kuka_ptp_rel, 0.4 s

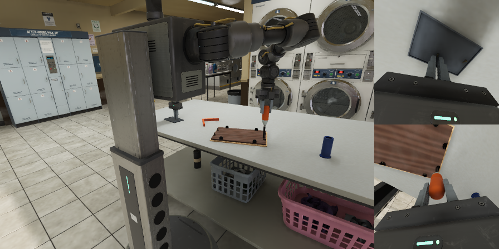R joints 98 32 -117 94 -67 5 -79, 548 -273 186, 0 0 -100, 76 -64 0, 34. L joints 68 34 -93 37 -66 2 99, 590 467 21, 0 -1 -100, -8 100 -1, 6. Torso joints 801. Base. Camera -520 -654 492, 70 63 -32, 66 -75 -5

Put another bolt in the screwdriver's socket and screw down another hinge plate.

R: PTP_REL {A1 -0.36, A2 -0.16, A3 -0.07, A4 -0.29, A5 0.24, A6 -0.18, A7 -0.10}
R: GRIP(24.2)
L: PTP_REL {A1 -0.36, A2 -0.64, A3 -0.27, A4 -1.32, A5 0.47, A6 0.47, A7 -0.51}
L: GRIP(8.2)
